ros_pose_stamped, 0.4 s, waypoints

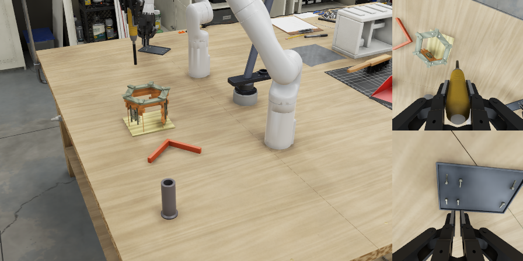R 182 -719 54, 17 18 -97, -73 68 0, 8. L 424 -106 371, 0 -1 -100, 30 -95 1, 30. Camera 864 1395 827, -36 -78 -51, -91 42 0
right_pose: {position: {x: 0.1823, y: -0.7193, z: 0.0539}, orientation: {x: -0.395, y: 0.910, z: 0.051, w: 0.116}}
right_gripper: {position: 0.0080}
left_pose: {position: {x: 0.4242, y: -0.1063, z: 0.3709}, orientation: {x: 0.989, y: 0.151, z: 0.001, w: 0.004}}
left_gripper: {position: 0.0298}

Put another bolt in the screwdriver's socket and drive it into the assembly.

right_pose: {position: {x: 0.1817, y: -0.7186, z: 0.0403}, orientation: {x: -0.400, y: 0.908, z: 0.049, w: 0.118}}
right_gripper: {position: 0.0090}
left_pose: {position: {x: 0.4241, y: -0.1063, z: 0.3717}, orientation: {x: 0.989, y: 0.150, z: 0.001, w: 0.004}}
left_gripper: {position: 0.0000}
